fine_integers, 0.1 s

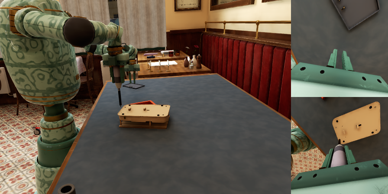R 373 -152 219, 0 2 -100, 94 -35 -1, 33. L 419 380 73, -2 -19 -98, 100 -5 -1, 16. Base. Camera 474 -1170 465, 2 95 -31, 100 -4 -6
37320,-15183,21925,-25634,-17884,-200,3321,41903,38021,7264,21833,20749,-2160,1645,0,0,0

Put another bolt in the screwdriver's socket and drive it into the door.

37322,-15180,22010,-25637,-17888,-198,2346,41820,41152,6463,25074,17450,-1162,1645,6,18,-1
